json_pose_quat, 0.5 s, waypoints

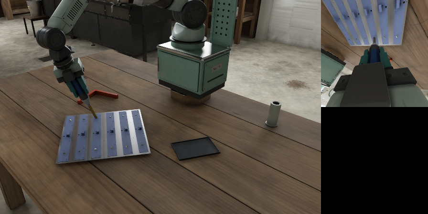R 493 -135 145, -32 6 -95, 76 -57 -30, 31. Camera 975 748 609, -63 -61 -48, -70 72 0
{"arm": {"position": [0.493, -0.135, 0.145], "rotation": [0.103, -0.878, -0.449, 0.130], "gripper": 0.031}}

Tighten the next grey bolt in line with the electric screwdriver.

{"arm": {"position": [0.484, -0.135, 0.149], "rotation": [0.084, -0.882, -0.451, 0.104], "gripper": 0.000}}
